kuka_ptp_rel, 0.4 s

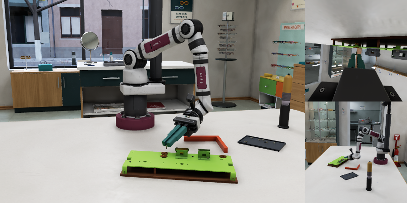R joints -37 61 112 -115 85 -32, 423 29 62, 61 -73 -31, 77 64 0, 6. Camera 1318 -231 385, -95 22 -20, 23 97 1

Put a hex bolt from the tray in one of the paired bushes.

PTP_REL {A1 -0.13, A2 1.13, A3 -0.54, A4 -0.09, A5 0.03, A6 0.61}
GRIP(0.3)
